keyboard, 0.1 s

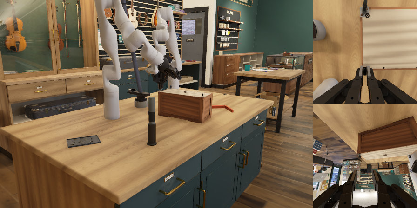R 104 174 1319, 66 59 47, -58 0 82, 36. L 29 265 1560, 2 100 0, 83 -1 -55, 7. Camera 464, 0 24 97, 100 -1 0

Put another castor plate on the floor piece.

L> d1 f2 s1 x7
